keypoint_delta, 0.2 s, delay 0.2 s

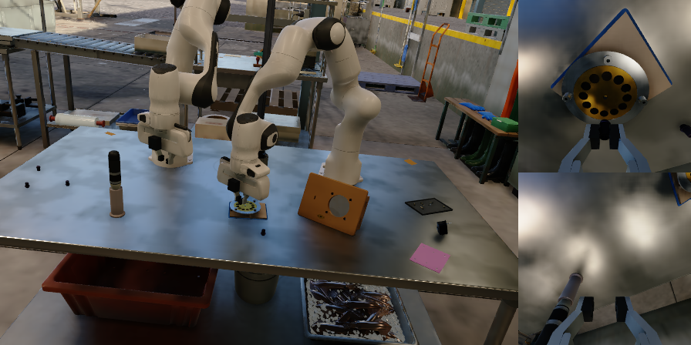R -251 510 1204, 0 100 0, 83 0 -55, 24. L -6 646 1233, 0 100 0, 77 0 -64, 10. Camera 1460, 3 40 91, 100 -9 0

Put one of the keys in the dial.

R500500500 L499508499491501507507501494
